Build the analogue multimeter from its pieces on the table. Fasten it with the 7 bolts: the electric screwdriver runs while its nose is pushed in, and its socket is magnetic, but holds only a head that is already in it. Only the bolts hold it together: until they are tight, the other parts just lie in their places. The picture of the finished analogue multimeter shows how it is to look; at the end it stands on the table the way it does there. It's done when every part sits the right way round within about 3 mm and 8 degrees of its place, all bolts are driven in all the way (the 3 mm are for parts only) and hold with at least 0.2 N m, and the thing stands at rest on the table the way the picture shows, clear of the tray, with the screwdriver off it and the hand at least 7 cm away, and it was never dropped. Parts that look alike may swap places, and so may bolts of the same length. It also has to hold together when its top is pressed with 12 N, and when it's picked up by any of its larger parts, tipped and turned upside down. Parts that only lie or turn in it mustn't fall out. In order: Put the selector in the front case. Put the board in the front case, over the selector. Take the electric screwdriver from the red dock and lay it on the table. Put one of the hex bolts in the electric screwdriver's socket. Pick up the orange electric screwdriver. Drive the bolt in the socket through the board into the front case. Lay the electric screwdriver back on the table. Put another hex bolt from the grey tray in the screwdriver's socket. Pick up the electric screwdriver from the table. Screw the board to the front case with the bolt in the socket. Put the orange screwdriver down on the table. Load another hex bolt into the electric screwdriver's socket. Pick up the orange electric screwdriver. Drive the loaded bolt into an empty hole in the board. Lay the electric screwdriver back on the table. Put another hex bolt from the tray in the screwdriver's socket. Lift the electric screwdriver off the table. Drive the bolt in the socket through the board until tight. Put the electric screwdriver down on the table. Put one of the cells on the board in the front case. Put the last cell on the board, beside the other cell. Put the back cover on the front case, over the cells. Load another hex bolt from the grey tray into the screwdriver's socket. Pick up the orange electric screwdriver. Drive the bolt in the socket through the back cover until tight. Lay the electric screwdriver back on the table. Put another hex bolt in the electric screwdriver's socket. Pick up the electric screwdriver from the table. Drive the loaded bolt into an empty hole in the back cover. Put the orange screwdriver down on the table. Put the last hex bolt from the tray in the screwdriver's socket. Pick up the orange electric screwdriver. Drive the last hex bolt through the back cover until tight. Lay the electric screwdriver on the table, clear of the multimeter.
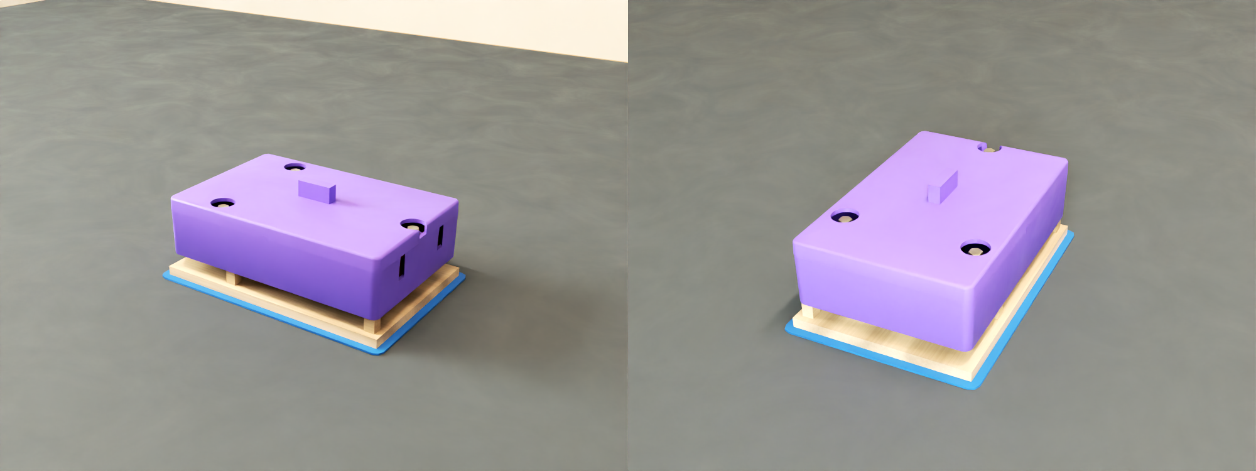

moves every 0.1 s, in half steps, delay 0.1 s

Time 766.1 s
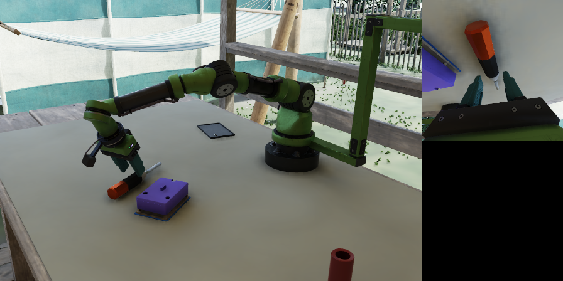C520 R444620531526587543414500551046e503555527

R519482572504554501500
R521482581505562503464
R524486587505566505500
R525488591505566505500
R527490588507568505500
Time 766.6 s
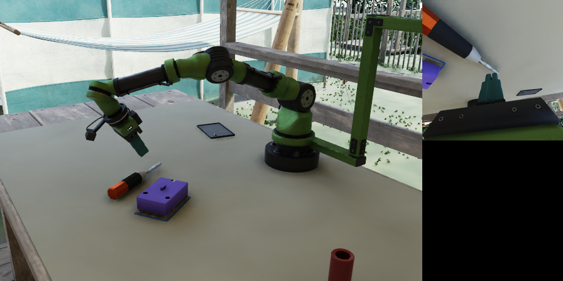C520 R450615550542586528450496586001e502547534

R526490586509568506500
R528490584509566506500
R532494583509566506500e494490522
R535496580511566506500
R536496576511566506500
